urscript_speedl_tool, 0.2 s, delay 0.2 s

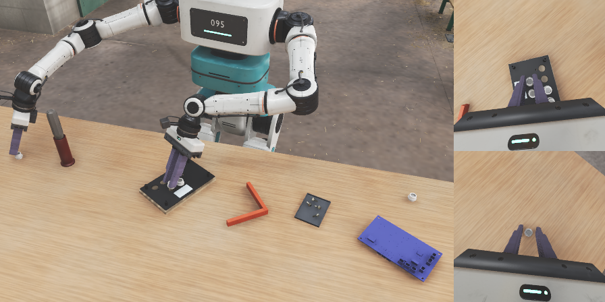R -725 845 1034, -41 90 -13, -31 0 95, 35. L -168 840 867, -33 90 -29, -66 0 75, 19. Base. Camera 893, 1 64 77, 100 -1 0

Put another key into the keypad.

speedl(in_tool([-0.006, 0.001, 0.019, 0.00, 0.00, 0.00]), a=5) # right
rq_move(185) # right
speedl(in_tool([-0.009, 0.002, 0.014, 0.00, 0.00, 0.00]), a=5) # left
rq_move(255) # left
set_base([0.000, 0.000, 0.00])
